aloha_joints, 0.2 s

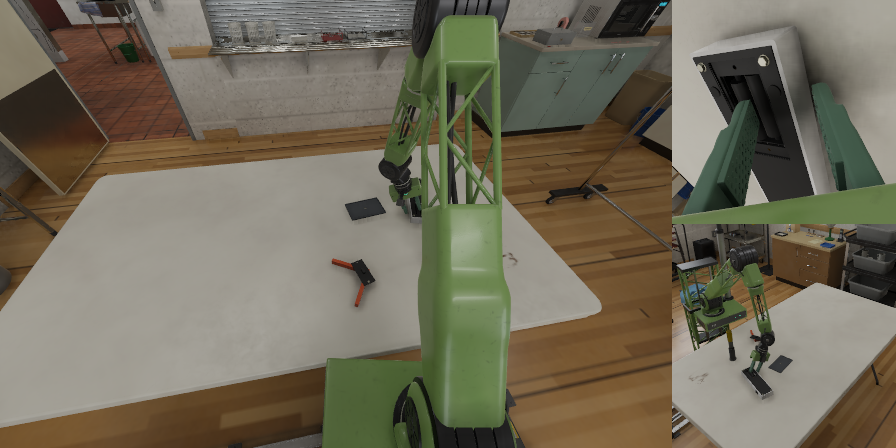R joints -2 44 118 -55 33 -124, 755 -88 26, -2 -45 -89, 6 89 -45, 43. Torso joints 587. Base. Head 2 48. Camera 19 197 747, 67 2 -74, 3 -100 0
[-0.031, 0.776, 2.054, -0.968, 0.581, -2.168, 0.41, 0.587, 0.000, 0.000, 0.000, 0.034, 0.836]

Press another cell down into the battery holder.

[-0.030, 0.779, 2.054, -0.974, 0.577, -2.161, 0.41, 0.587, 0.000, 0.000, 0.000, 0.034, 0.836]
